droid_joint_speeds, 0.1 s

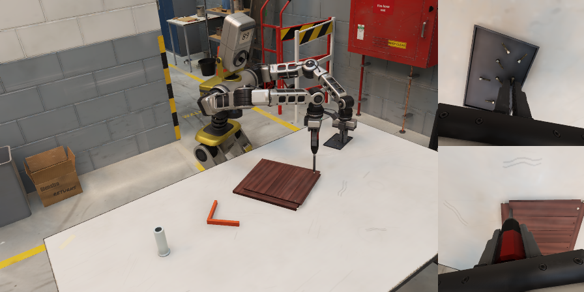R joints 113 20 -116 65 -63 84 23, 552 -138 187, 0 0 -100, 28 -96 0, 32. L joints 98 26 -126 63 -66 65 119, 562 212 19, 0 -2 -100, 100 -2 0, 7. Torso joints 319. Base. Camera 1095 -1466 982, -55 68 -49, 81 58 -11

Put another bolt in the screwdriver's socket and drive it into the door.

[-0.03, -0.03, 0.00, -0.09, 0.00, 0.01, -0.05, 1.00, -0.03, -0.01, 0.00, -0.03, 0.00, -0.02, -0.01, 0.92, 0.000, 0.000, 0.000, 0.00]
